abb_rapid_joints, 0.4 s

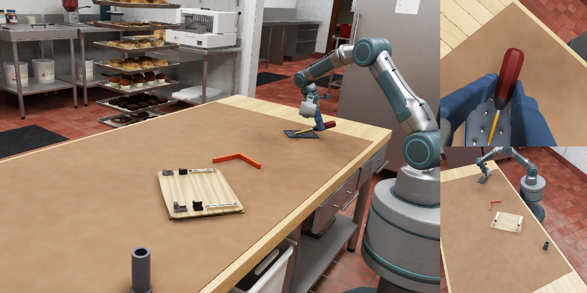R joints 24 43 79 -18 77 -43, 522 -307 54, -41 -16 -90, -43 90 4, 30. Torso joints 6. Base. Camera -102 1409 609, 53 -77 -36, -81 -59 7
MoveAbsJ [24.4,42.9,78.8,-18.3,77.0,-43.1], vmax, fine, tool0;
g_MoveTo 30.4;
Set_torso [6.2];
Set_base [0.0,0.0,0.0];

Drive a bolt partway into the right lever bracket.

MoveAbsJ [23.0,45.0,75.0,-17.4,78.7,-42.6], vmax, fine, tool0;
g_MoveTo 0.4;
